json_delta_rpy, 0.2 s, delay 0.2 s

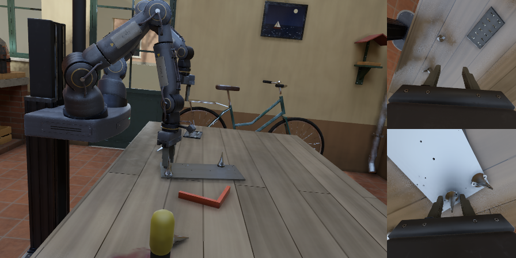R 393 -177 34, 0 0 -100, -34 -94 0, 39. L 394 224 225, -1 0 -100, 88 48 -1, 51. Base. Camera 498 -1214 415, -2 97 -23, 99 4 9

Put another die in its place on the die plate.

{"right": {"position": {"x": 0.2, "y": -0.7, "z": 30.4}}, "left": {"position": {"x": -9.1, "y": -32.0, "z": -29.5}, "rotation": {"roll": 0.2, "pitch": -0.4, "yaw": -14.5}, "grip": 0.41}}
